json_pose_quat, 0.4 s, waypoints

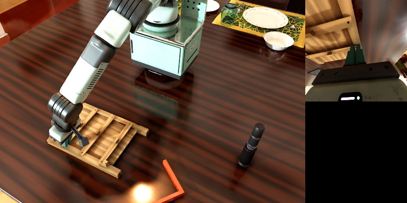R 583 -89 49, 0 -30 -95, 100 -2 0, 6. Camera 919 451 813, -61 -34 -71, -49 87 0
{"arm": {"position": [0.583, -0.089, 0.049], "rotation": [0.106, 0.705, 0.693, -0.108], "gripper": 0.006}}

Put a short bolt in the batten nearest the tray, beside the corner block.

{"arm": {"position": [0.582, -0.089, 0.043], "gripper": 0.000}}
